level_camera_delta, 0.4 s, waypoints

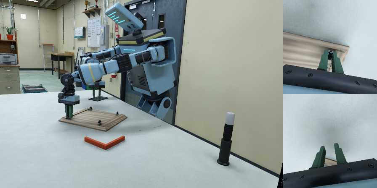R -298 343 1430, 1 100 1, 97 -1 23, 26. L -386 382 1116, 1 100 1, -93 1 36, 11. Base. Camera 419, 1 20 98, 100 -6 0

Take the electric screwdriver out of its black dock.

R500500500500500500500 L500501500500500500515 B500500500
